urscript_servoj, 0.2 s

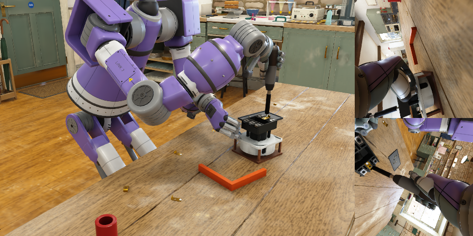R joints 89 21 -38 96 92 -67 -113, 567 74 1025, 66 65 -37, -73 66 -14, 0, tips 64 96 79, 21 37 82, 6 32 73, -11 29 68. L joints 38 10 -50 124 -30 -65 -32, 476 -11 815, 79 38 -48, -44 90 -1, 0, tips 17 -41 106, 19 -50 107, 7 -45 63, -10 -43 56. Torso joints 349. Base. Camera 888 -944 1254, -54 77 -36, 82 57 0
servoj([1.5538, 0.3626, -0.6710, 1.6801, 1.5994, -1.1695, -1.9747]) # right
rq_move(255) # right
set_thumb([0.064, 0.096, 0.079]) # right
set_index([0.021, 0.037, 0.082]) # right
set_middle([0.006, 0.032, 0.073]) # right
set_ring([-0.011, 0.029, 0.068]) # right
servoj([0.6561, 0.1807, -0.8661, 2.1691, -0.5159, -1.1374, -0.5579]) # left
rq_move(255) # left
set_thumb([0.017, -0.041, 0.106]) # left
set_index([0.019, -0.050, 0.107]) # left
set_middle([0.007, -0.045, 0.063]) # left
set_ring([-0.010, -0.043, 0.056]) # left
set_torso([0.349])
set_base([0.000, 0.000, 0.0000])

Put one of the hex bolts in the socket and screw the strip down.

servoj([1.5553, 0.3634, -0.6716, 1.6764, 1.6015, -1.1727, -1.9741]) # right
set_thumb([0.064, 0.096, 0.081]) # right
set_index([0.021, 0.036, 0.079]) # right
set_middle([0.005, 0.034, 0.069]) # right
set_ring([-0.011, 0.032, 0.063]) # right
servoj([0.6526, 0.1854, -0.8668, 2.1553, -0.5177, -1.1297, -0.5522]) # left
set_thumb([0.019, -0.051, 0.100]) # left
set_index([0.022, -0.041, 0.101]) # left
set_middle([0.007, -0.044, 0.063]) # left
